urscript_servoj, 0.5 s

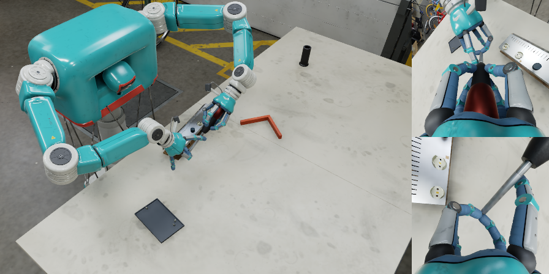R joints 68 40 -72 108 -117 50 -72, 457 -5 77, 24 56 -79, 91 -41 -1, 0, tips 0 -6 110, 75 0 122, 0 5 110, -83 0 119. L joints 84 57 -89 93 -33 46 -157, 474 87 160, -13 -78 -62, -99 6 13, 23, tips 0 19 121, 17 0 122, 0 -17 121, -18 0 121. Torso joints 387. Base. Camera 1098 -713 1091, -45 56 -70, 78 63 0
servoj([1.1838, 0.7025, -1.2552, 1.8790, -2.0447, 0.8777, -1.2622]) # right
rq_move(255) # right
set_thumb([0.000, -0.006, 0.110]) # right
set_index([0.075, 0.000, 0.122]) # right
set_middle([0.000, 0.005, 0.110]) # right
set_ring([-0.083, 0.000, 0.119]) # right
servoj([1.4706, 0.9899, -1.5453, 1.6193, -0.5725, 0.8038, -2.7425]) # left
rq_move(209) # left
set_thumb([0.000, 0.019, 0.121]) # left
set_index([0.017, 0.000, 0.122]) # left
set_middle([0.000, -0.017, 0.121]) # left
set_ring([-0.018, 0.000, 0.121]) # left
set_torso([0.387])
set_base([0.000, 0.000, 0.0000])

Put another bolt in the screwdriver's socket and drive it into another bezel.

servoj([1.1723, 0.6918, -1.2629, 1.8642, -2.0547, 0.8641, -1.2686]) # right
set_thumb([0.000, 0.001, 0.105]) # right
set_middle([0.000, -0.006, 0.100]) # right
set_ring([-0.084, 0.000, 0.118]) # right
servoj([1.5277, 0.9723, -1.6622, 1.6110, -0.4659, 0.7475, -2.3278]) # left
rq_move(240) # left
set_thumb([0.000, -0.001, 0.108]) # left
set_index([-0.015, 0.003, 0.100]) # left
set_middle([-0.001, 0.013, 0.100]) # left
set_ring([0.015, 0.003, 0.098]) # left
set_torso([0.395])
